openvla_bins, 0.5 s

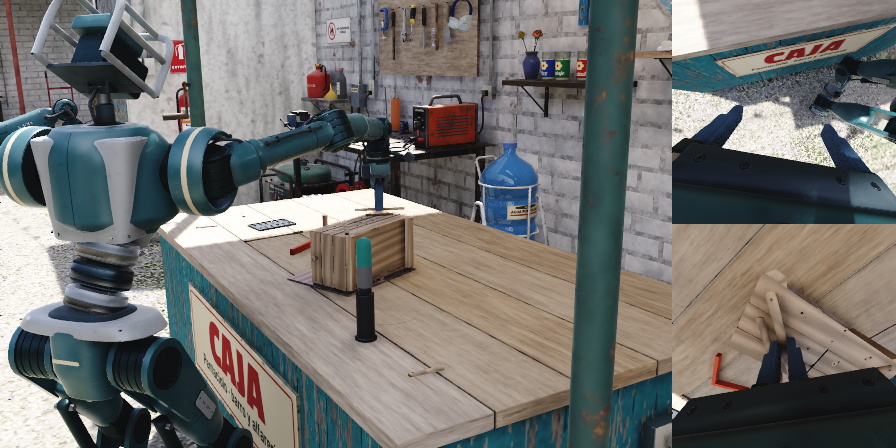R 117 -50 1899, 3 97 24, 4 24 -97, 11. L -655 -118 1926, 38 90 23, 1 24 -97, 109. Base. Camera 599, -3 -97 -24

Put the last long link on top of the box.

129 142 130 128 128 128 0 128 128 128 128 128 128 253 128 128 128
